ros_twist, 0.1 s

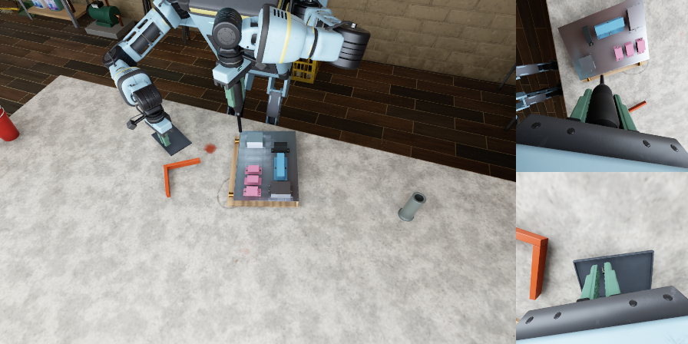R 511 -161 30, 2 0 -100, -39 -92 0, 11. L 473 144 287, 0 1 -100, 97 -23 0, 37. Base. Camera 1093 458 857, -55 -23 -81, -34 94 -3

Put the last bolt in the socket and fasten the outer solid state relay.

right_twist: {linear: {x: -0.007, y: -0.005, z: -0.029}, angular: {x: 0.03, y: 0.02, z: -0.09}}
right_gripper: {position: 0.021}
left_twist: {linear: {x: 0.000, y: 0.000, z: 0.000}, angular: {x: 0.00, y: 0.00, z: 0.00}}
left_gripper: {position: 0.027}
cmd_vel: {linear: {x: 0.000, y: 0.000}, angular: {z: 0.00}}
